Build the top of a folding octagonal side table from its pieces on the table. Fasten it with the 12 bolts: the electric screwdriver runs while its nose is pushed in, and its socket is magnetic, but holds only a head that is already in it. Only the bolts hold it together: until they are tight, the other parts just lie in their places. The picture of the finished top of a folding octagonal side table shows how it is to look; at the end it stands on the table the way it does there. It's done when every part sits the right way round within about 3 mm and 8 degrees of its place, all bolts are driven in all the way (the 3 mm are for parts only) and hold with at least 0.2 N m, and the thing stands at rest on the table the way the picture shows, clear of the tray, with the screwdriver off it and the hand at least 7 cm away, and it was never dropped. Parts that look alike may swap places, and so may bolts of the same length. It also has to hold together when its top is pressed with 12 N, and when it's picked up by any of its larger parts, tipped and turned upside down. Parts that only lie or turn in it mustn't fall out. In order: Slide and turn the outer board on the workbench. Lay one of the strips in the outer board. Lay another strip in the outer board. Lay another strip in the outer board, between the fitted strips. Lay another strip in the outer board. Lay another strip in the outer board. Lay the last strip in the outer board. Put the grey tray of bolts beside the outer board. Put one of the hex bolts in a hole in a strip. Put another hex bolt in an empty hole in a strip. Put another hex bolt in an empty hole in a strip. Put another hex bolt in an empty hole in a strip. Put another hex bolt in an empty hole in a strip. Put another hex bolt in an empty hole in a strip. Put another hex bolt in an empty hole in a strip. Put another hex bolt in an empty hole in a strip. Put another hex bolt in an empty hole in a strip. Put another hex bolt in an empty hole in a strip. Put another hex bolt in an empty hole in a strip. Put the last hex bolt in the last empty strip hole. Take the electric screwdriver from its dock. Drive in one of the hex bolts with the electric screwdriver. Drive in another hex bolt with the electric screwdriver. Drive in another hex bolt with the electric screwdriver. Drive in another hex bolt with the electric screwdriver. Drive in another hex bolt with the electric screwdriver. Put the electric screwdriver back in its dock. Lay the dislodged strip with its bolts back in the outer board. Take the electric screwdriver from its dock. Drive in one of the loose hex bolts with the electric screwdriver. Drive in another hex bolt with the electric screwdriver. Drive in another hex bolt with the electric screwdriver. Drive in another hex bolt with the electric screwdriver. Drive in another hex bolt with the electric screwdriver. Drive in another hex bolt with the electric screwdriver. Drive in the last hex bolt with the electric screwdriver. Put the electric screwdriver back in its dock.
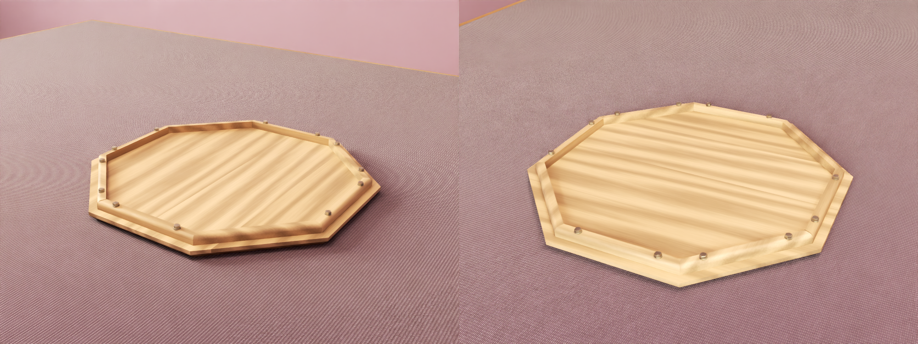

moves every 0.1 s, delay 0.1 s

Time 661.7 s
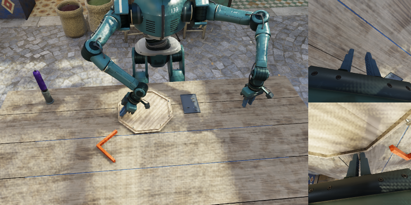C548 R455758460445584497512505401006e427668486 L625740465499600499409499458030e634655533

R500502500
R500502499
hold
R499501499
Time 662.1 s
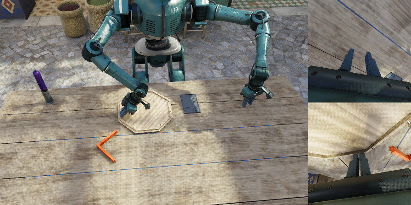C548 R455758460445584497512505401006e427669486 L625740465499600499409499458030e634655533

hold
R500500499
R501500500
hold
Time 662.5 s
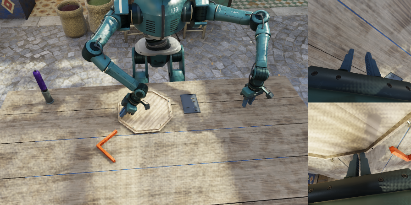C548 R455758460445584497512505401006e427669486 L625740465499600499409499458030e634655533

R500500501
hold
R499500500
hold
R500501499
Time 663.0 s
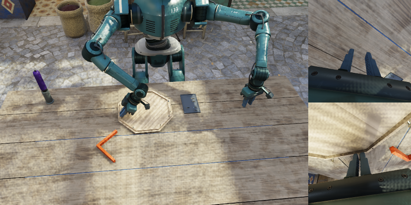C548 R455758460445584497512505401006e427669486 L625740465499600499409499458030e634655533

hold
R501502500
R500502500
R500502500
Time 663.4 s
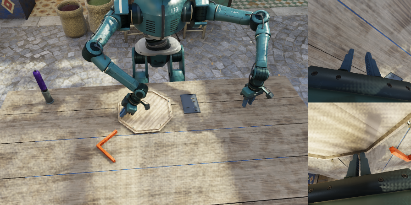C548 R455759460445584497512505401006e427669486 L625740465499600499409499458030e634655533

R500502500
hold
R500501500
R500501500
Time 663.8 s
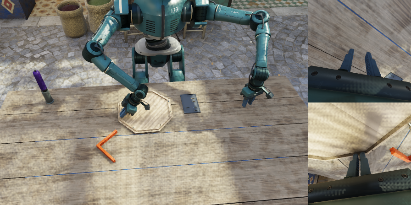C548 R455760460445584497512505401006e427670486 L625740465499600499409499458030e634655533

R500502501
hold
hold
hold
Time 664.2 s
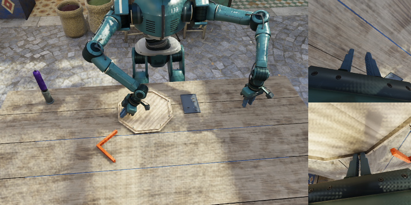C548 R455760460445584497512505401006e427670486 L625740465499600499409499458030e634655533

hold
hold
hold
hold
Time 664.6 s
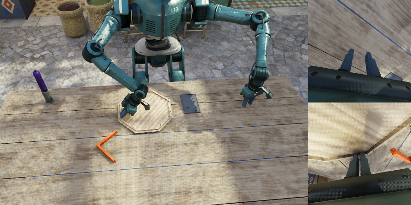C548 R455760460445584497512505401006e427670486 L625740465499600499409499458030e634655533

hold
hold
hold
hold
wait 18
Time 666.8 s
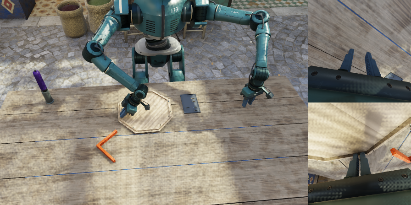C548 R455760460445584497512505401006e427670486 L625740465499600499409499458030e634655533

hold
hold
hold
hold
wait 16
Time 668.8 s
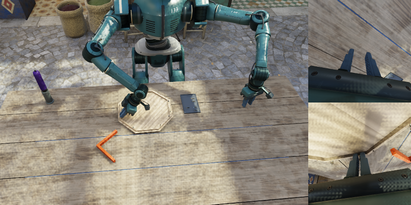C548 R455760460445584497512505401006e427670486 L625740465499600499409499458030e634655533

hold
hold
hold
hold
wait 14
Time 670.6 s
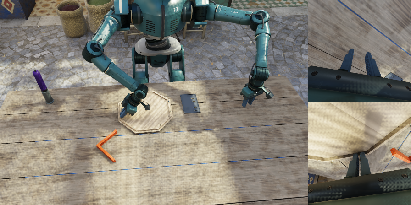C548 R455760460445584497512505401006e427670486 L625740465499600499409499458030e634655533

R500500500500500500514
R500500500500500500507
hold
hold
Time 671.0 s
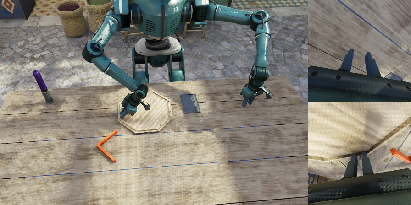C548 R455760460445584497512505401013e427670486 L625740465499600499409499458030e634655533

R500498499
R501495499
R503489500500501499500
R509483502500500497500
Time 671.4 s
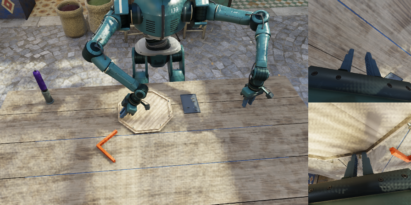C548 R456757460446584497512504401013e427669486 L625740465499600499409499458030e634655533

R518481504501500494500
R533487509502500488500
R544494513503500483511
R549499515503500481500
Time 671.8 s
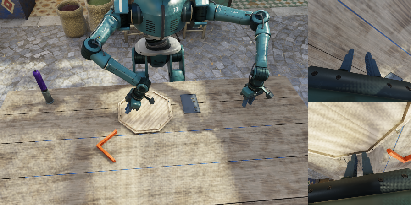C548 R468752464460592499513505401013e426666486 L625740465499600499409499458030e634655533

R551501516503500480500
R552501517503500479500
R552501517503500479500
R552500515503500479500
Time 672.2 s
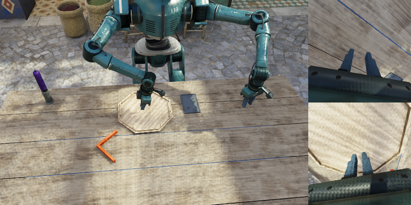C548 R493752471492600504515505401019e427670486 L624740465499600499409499458030e634655533

R552500515503500479500e505511500
R552500515502500479500
R552500516502500479500
R552500517502500479500
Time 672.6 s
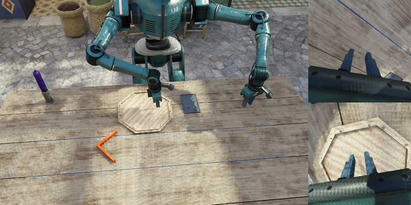C548 R515752478521597507516504401024e430676486 L625740465499600499409499458030e634655533

R552499517502500479500
R552498518502500479500
R551497517502500479500
R552497516502500478500e514522504
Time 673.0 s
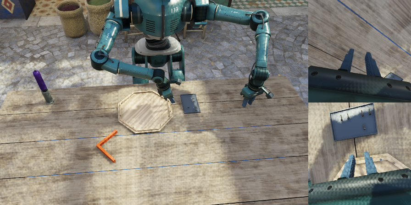C548 R537750485549586510517502402024e435685488 L625740465499600499409499458030e634655533

R552497514502500479500
R551496514502500479500
R546498514501500481500
R535506511501500485500
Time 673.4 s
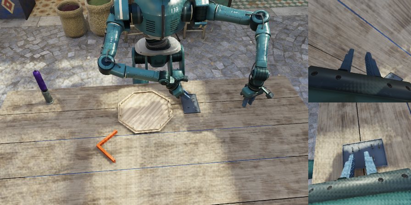C548 R557749491571569513518500402024e442695490 L624740465499600499409499458030e634655533

R523514506500500491500
R510517502500500496500
R503514501
R499510499
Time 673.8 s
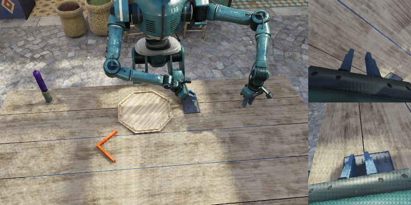C548 R561755492575565513518499402024e446701493 L624740465499600499409499458030e634655533

R499506499
hold
R500501500
hold
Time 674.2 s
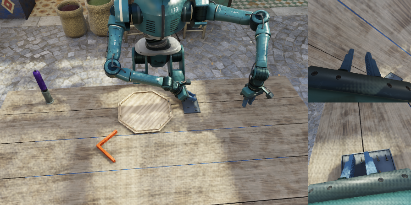C548 R561756492575565513518499402024e446702493 L625740465499600499409499458030e634655533

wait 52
R500502500500500500487
R499506500
R498510500
R498511500500499499500
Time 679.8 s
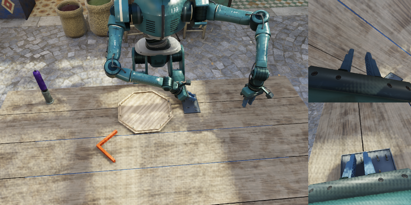C548 R561758492575565513518499402011e446703494 L625740465499600499409499458030e634655533

R499510500
R500508500
R500506500
R500503500
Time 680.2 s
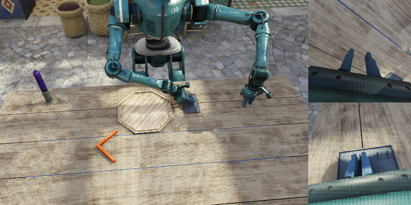C548 R560762492575564514519499402011e446705495 L625740465499600499409499458030e634655533

R500501500
R500501500500500501489
hold
hold
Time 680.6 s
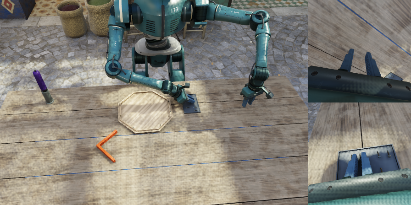C548 R561762492575565514519499402007e446704495 L624740465499600499409499458030e634655533

hold
hold
hold
R500501500500500500500
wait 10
R500499500
R500494499
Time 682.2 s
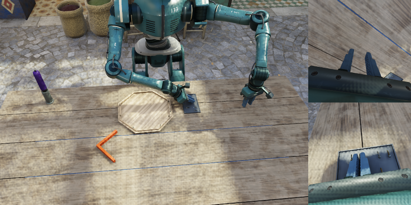C548 R560762492575565514519499402006e446705495 L625740465499600499409499458030e634655533

R496488498499500502500
R487483495497499505500
R474484491494498509500
R460490486491497514500
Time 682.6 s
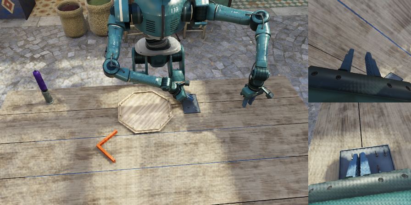C548 R555756490570570511520496402006e442699492 L625740465499600499409499458030e634655533

R451495481489497518500e479467488
R448497479488496520500
R448497478488496520500
R447497478489496520500
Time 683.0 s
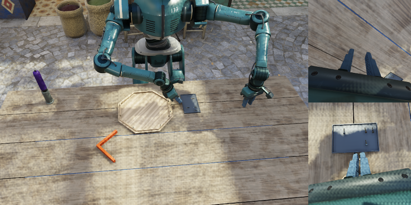C548 R534754482549587501527486405006e434686488 L625740465499600499409499458030e634655533

R446498478490496521500
R445498478490495521500
R444499479491495521500e488474498
R444499479491495522500
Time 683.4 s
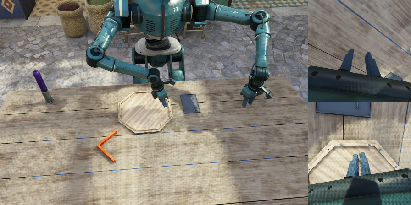C548 R511754473522597489538481409006e427675487 L625740465499600499409499458030e634655533

R445498479492495522500
R446496479493495522500
R447495478494495522500
R447494478494495523500
